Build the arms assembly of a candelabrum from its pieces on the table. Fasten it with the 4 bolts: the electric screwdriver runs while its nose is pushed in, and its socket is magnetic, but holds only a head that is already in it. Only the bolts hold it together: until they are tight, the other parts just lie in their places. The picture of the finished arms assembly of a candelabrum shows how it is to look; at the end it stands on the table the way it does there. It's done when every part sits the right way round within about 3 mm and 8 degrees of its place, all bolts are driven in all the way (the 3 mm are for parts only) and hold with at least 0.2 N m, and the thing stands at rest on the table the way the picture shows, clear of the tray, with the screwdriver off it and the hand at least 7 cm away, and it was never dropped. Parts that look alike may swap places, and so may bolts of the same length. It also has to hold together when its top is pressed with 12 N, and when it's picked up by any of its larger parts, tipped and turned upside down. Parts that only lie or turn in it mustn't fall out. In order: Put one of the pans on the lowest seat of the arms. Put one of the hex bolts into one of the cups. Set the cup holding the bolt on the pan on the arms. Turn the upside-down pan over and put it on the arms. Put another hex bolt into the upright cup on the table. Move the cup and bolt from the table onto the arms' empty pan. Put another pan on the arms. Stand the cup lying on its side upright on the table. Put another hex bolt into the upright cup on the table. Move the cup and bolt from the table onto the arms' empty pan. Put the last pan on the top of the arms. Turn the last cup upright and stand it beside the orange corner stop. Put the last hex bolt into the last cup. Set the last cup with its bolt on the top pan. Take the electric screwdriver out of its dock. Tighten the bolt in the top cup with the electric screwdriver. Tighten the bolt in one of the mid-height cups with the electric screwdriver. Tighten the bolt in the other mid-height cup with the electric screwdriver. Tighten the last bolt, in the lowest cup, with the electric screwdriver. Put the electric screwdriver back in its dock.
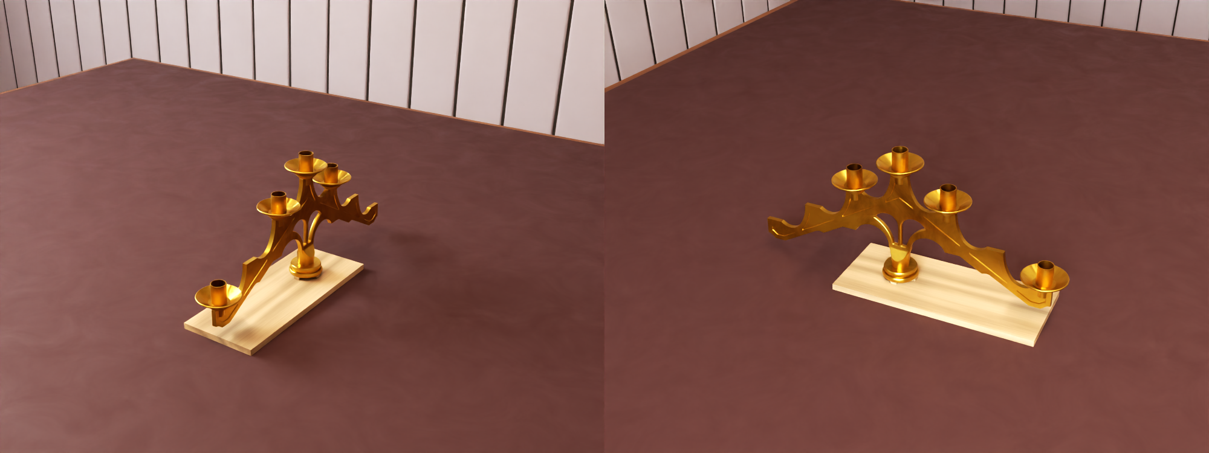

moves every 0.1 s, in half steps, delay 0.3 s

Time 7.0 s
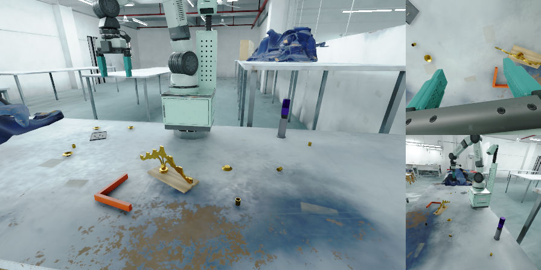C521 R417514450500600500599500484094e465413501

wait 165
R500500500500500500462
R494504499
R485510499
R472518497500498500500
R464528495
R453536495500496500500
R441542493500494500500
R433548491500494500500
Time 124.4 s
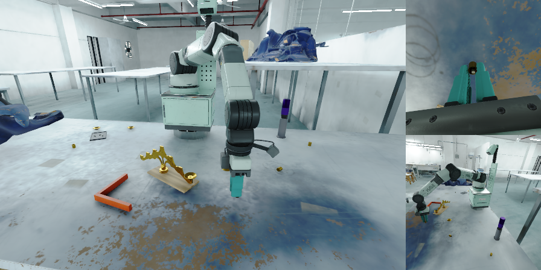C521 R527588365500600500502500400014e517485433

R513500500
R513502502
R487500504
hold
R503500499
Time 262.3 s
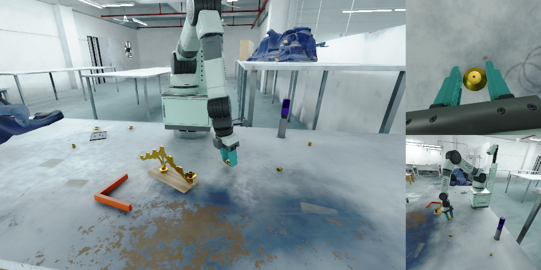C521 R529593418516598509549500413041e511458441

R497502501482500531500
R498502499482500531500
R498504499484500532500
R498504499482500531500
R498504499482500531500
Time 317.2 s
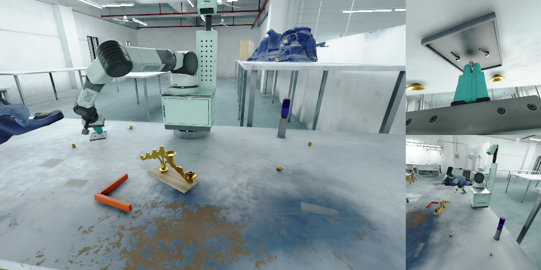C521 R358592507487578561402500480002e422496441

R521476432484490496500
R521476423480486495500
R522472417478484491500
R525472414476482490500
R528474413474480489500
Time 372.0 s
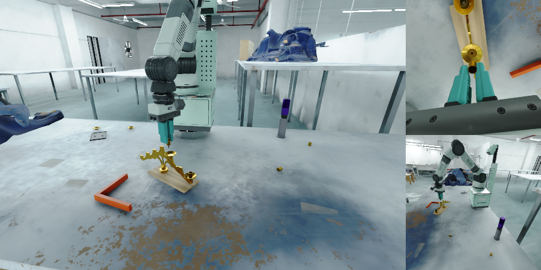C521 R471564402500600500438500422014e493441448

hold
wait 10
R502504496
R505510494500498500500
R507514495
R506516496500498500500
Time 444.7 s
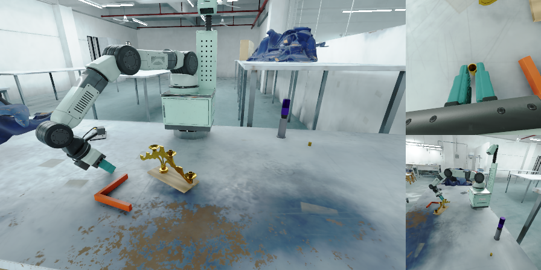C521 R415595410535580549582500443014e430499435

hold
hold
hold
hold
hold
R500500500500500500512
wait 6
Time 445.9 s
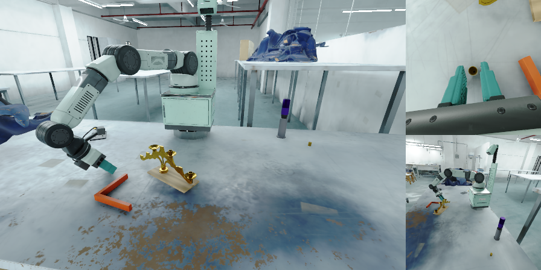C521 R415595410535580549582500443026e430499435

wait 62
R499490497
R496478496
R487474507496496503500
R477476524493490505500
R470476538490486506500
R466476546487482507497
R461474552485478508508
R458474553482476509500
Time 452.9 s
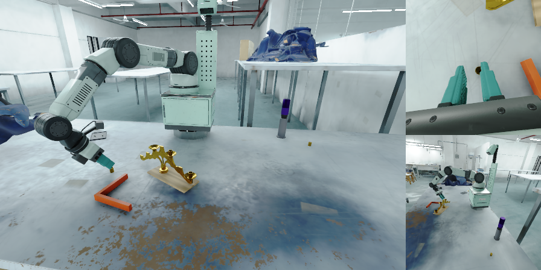C521 R412590413530582548585500447026e430487437

R461476552479474510497
R464478554478474509500
R468482551479474507500
R468484551479472507497
R470486547478472504500
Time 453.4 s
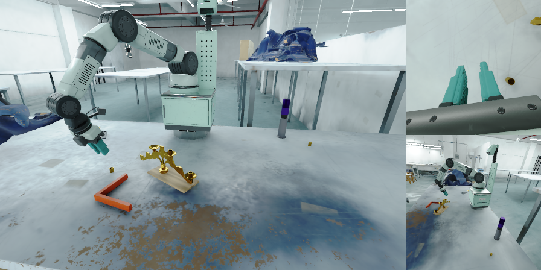C521 R401583427514592537594499467019e428465446

R468486546476472504500
R469490545477474502500
R470492546477474502500
R472492546478474500500
R471494548479474498503
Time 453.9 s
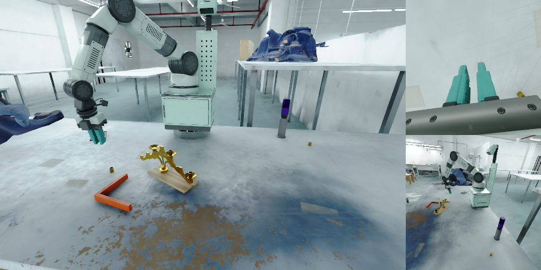C521 R392579441502598518600500493016e422452462

R470494547477474497500
R470494547477472497500
R469496549476472495497
R470500547477474493500
R466502550478474491500
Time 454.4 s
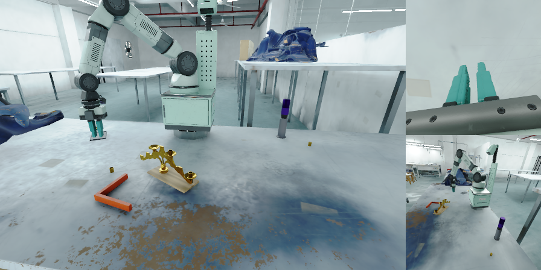C521 R384578454501600496598500519019e410447487

R467502548478472491497
R467502548478472491500
R467504548479474489500
R465506552479474487500
R466508555480472486500
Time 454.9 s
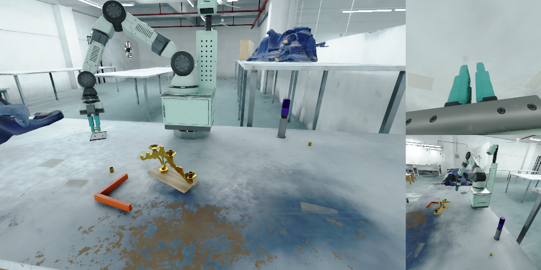C521 R375577467512596476590500544014e399456520

R462512557482472487500
R459516560482474487500
R461518561483476485500
R462518557485476486500
R468518551488480487500
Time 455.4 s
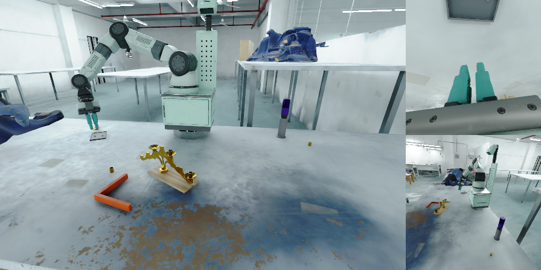C521 R365580482531588465576500565014e395475542

R470518546492484489500
R478518534495488493500
R487522525496492494500
R493520514497496496500
R496516504
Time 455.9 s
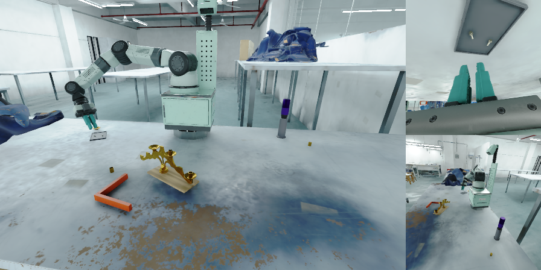C521 R356584496548579462562500578014e391494544

R498512499
R498510499
hold
hold
hold
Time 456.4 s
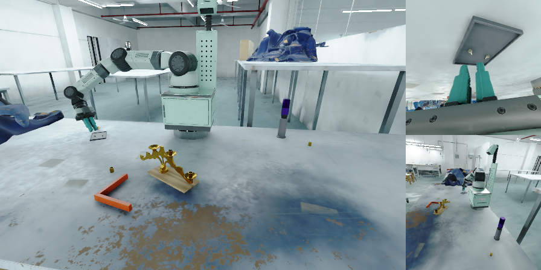C521 R355589499551577462560500580014e390500542

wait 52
R503504499
R506506496
R506508496
R506508496
R506510496
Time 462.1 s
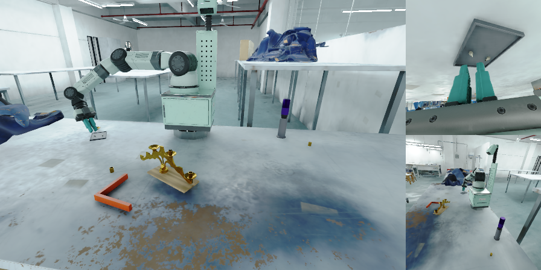C521 R355590498551577462560500580014e390500542

R504510496
R504508496
R504508496
R503510499
R502510501
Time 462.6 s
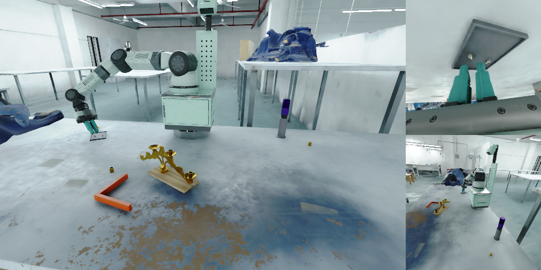C521 R356592497551577462560500580014e390501542

R500506500
R498504499
R500504500
hold
R500502500
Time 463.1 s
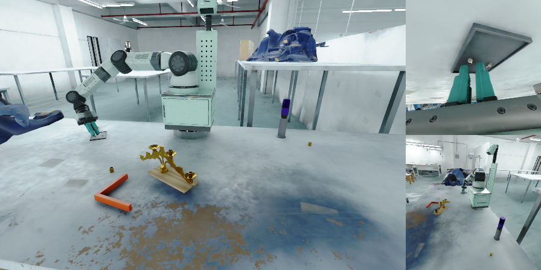C521 R357594497551577462560500580014e390502542

hold
R500502500
R500502500
R500504500
hold
R500502500
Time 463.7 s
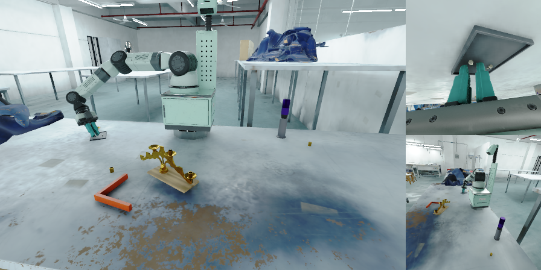C521 R357595497551577462560500580014e390502542

R500500500
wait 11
R500500500500500500497
R500500500500500500496
R500500500500500500508
R500500500500500500497
hold
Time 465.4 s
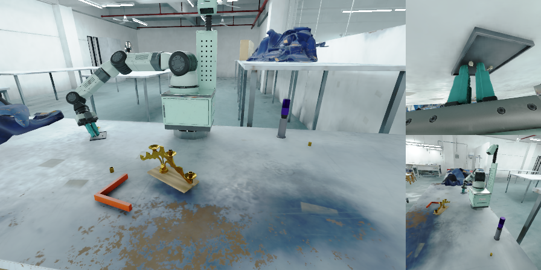C521 R357595497551577462560500580009e390503542

R500500500500500500497
R500500500500500500497
hold
hold
R500500500500500500508
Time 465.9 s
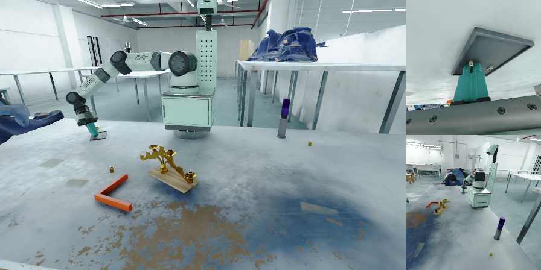C521 R357595497551577462560500580003e390503542

hold
hold
hold
hold
hold
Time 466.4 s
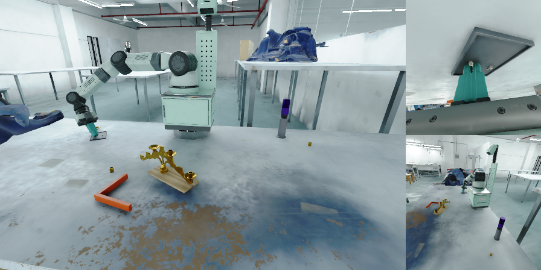C521 R357595497551577462560500580002e390503542

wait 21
R500494500
R501484498
R504476491501498503500
R514474480503496504500
R526476466504494504500
R532476454505494507500
R540472442508492511500
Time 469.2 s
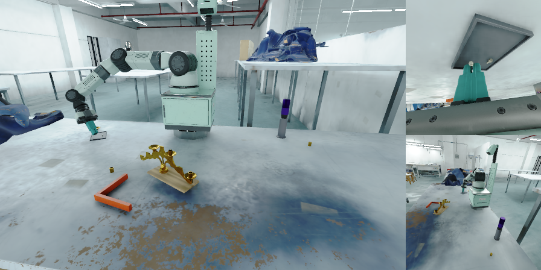C521 R359591495550579463559500581002e390497542

R546472436507490513500
R552472428508486515500
R555472427510486516500
R554472429511486519500
R554470429510484521500
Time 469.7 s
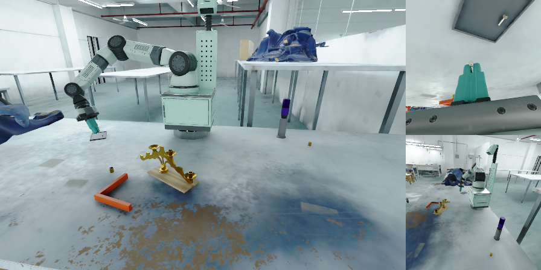C521 R370584478544586474551500586002e391480535

R553470426510482521500
R553472421510482521500
R551478420509482522500
R548482419508482524500
R545484420507480526500
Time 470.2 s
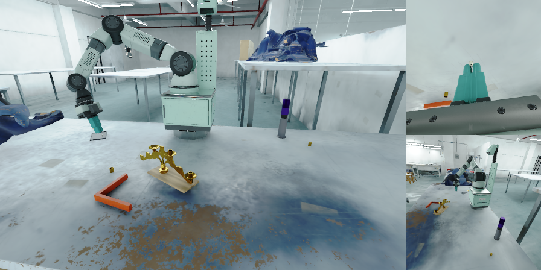C521 R385576458529595488537500593002e396462514

R543484419507480526500
R545488415506480528500
R545494415506480528500
R547498416504480529500e566486399
R548502414503480530500
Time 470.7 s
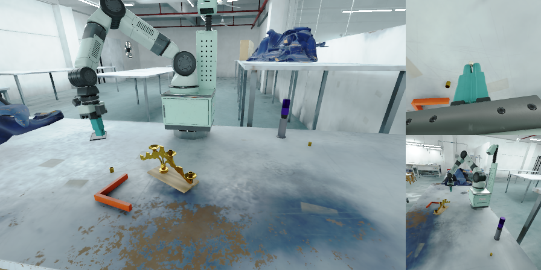C521 R398572435506600499519500598002e409450485

R548506417502480528500
R547506416501480530500
R548508417499480529500
R558512415499478529500
R559516422497480528500
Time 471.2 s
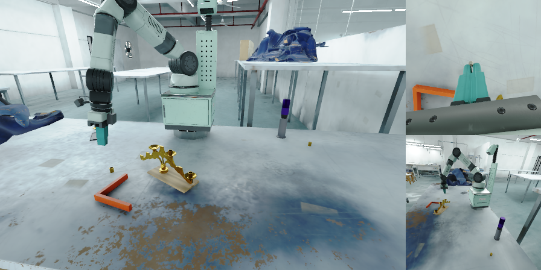C521 R410573412479598500500500600002e429448459

R556518428495480527500
R554518433495482527500
R560518429494482526500
R563518424493482523500e574546454
R560518425494484521500
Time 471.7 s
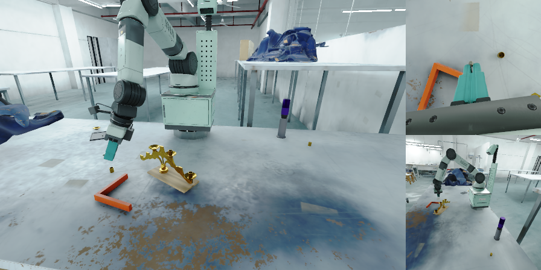C521 R426577391455589492481500598002e454455439

R561518428495486520500
R557516435494488517500
R553516439496488513500
R542514452496492512500
R536514460496494507500
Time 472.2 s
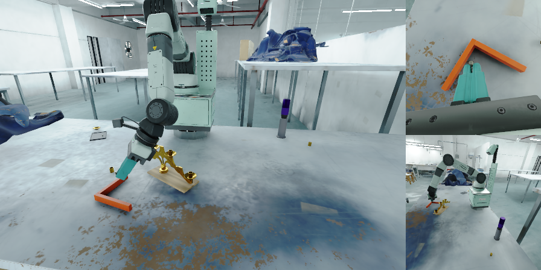C521 R443582371441578479467500594002e473468429

R527512469496494504500
R519512480498496504500
R510514489499498502500
R503514495
R501512498
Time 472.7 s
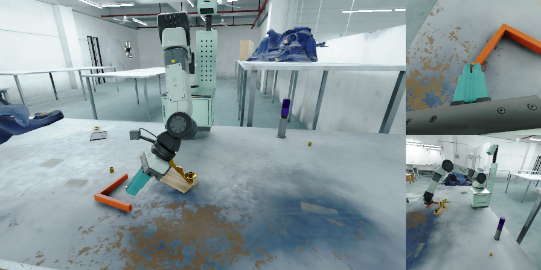C521 R451585361437573474461500592002e480478426

R500508500
R500504500
hold
hold
hold
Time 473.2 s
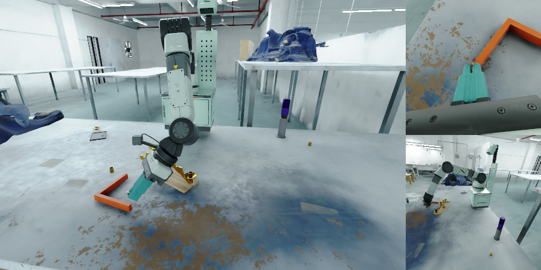C521 R452588360437573473461500592002e481480425

hold
R500500500499500502500
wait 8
R500504500
R500510500
R500512500
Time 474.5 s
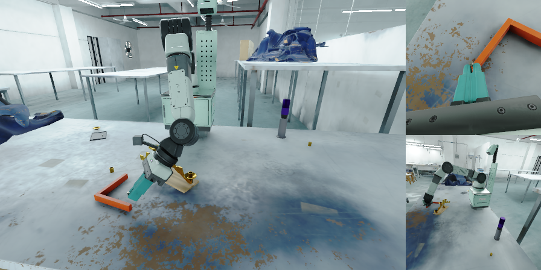C521 R452588360436572473461500592002e481481425

R500512500
R502512501
R502512501
R500510500
R500508500
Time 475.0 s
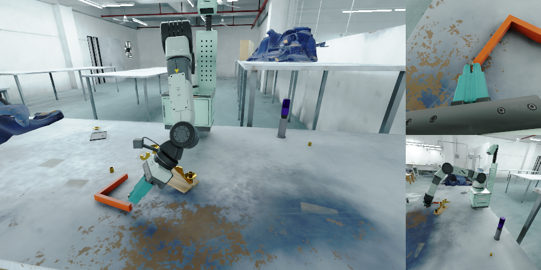C521 R452591361436572473461500592002e482483424

R500506500
R500504500
hold
R500502500
hold
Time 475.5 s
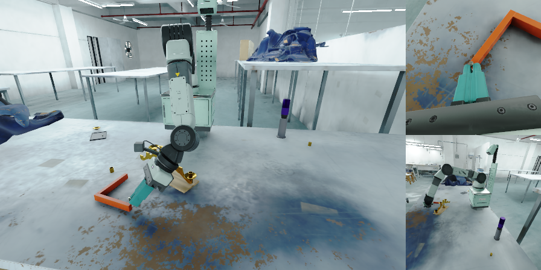C521 R452593361436572473461500592002e482485424

R500504500
hold
R500502500
R500502500
hold
R500502500
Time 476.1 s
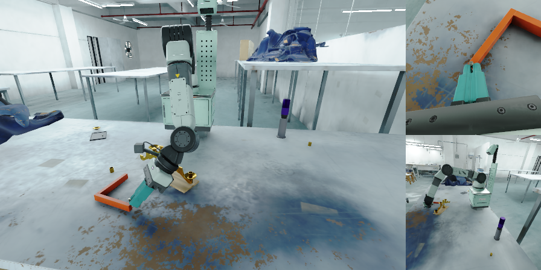C521 R452594361436572473461500592002e482485424

R500502500
R500500500
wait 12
R500500500500500500514
R500500500500500500513
hold
hold
hold
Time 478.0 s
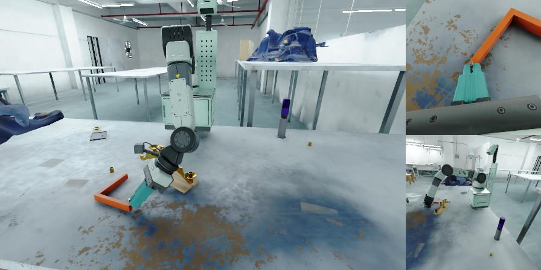C521 R452594360436572473461500592002e482486424

hold
hold
hold
hold
hold
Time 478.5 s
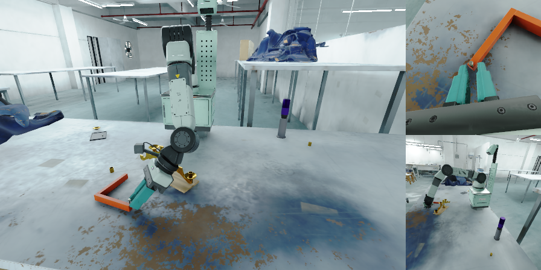C521 R452594360436572473461500592016e482486424

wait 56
R500500500501500498500
R500498500503500495500
R500496500504500491500
R502496501504500487500
R502496501507500481500
R502496501508500479500
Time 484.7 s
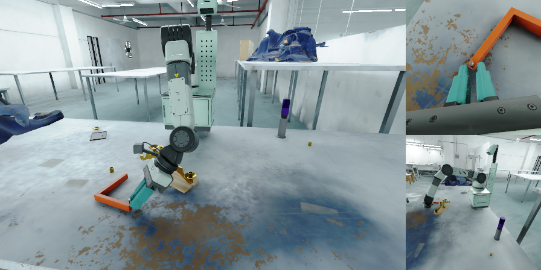C521 R452594360438574474461500592015e480484424

R500496500509500478500
R500494500511500474500
R502494501512500472500
R502494501513500471500
R500494500513500471500
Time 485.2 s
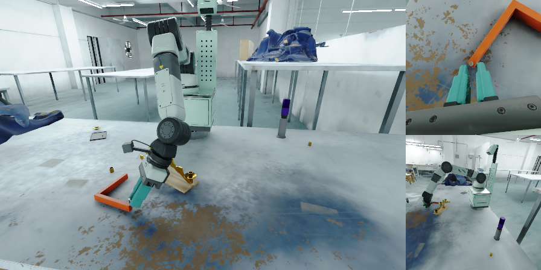C521 R452593361453586480461501592015e467480426

R500494500512500472500
R500494500511500474500
R502496501510500476500
R500496500509500478500
R500496500510500480500
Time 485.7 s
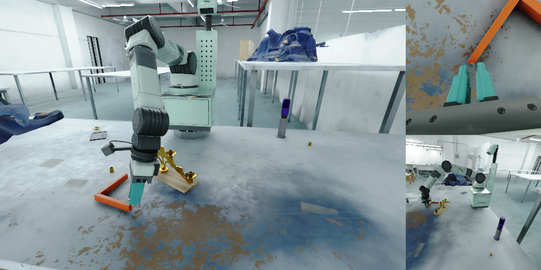C521 R453591361478597490461500592015e451483428

R500496500508500484500
R500496500504500487500
R500498500502500492500
R500500500502500496500
R502500501502500496500
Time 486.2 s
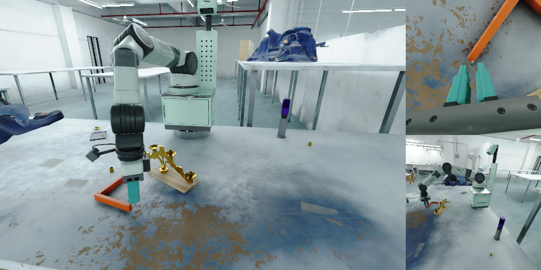C521 R453590361496600498461500592015e443488430

hold
hold
hold
hold
hold
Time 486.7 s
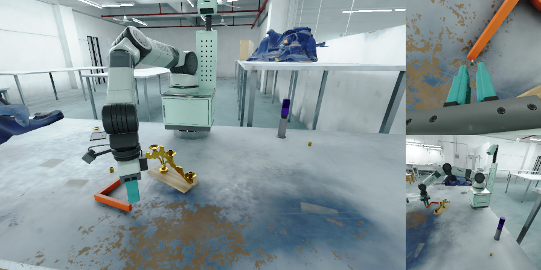C521 R453589361500600500461500592015e442489430

Re526484493
hold
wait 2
R500500500
hold
hold
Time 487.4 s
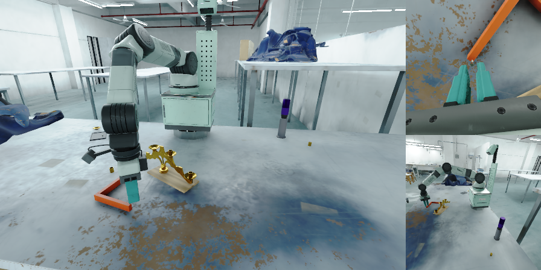C521 R453589361500600500461500592015e445487430

hold
hold
hold
hold
R499500497
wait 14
R500498500
hold
hold
hold
hold
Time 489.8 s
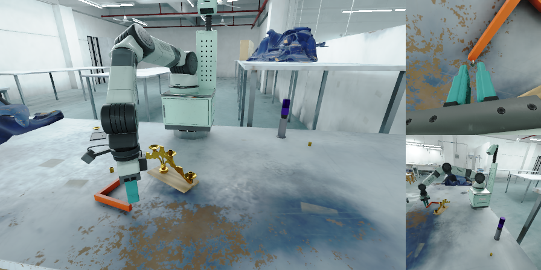C521 R453589361500600500461500592015e445487430

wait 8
R500500500500500500497
R500500500500500500508
hold
R500500500500500500497
hold
hold
R500500500500500500508
R500500500500500500497
hold
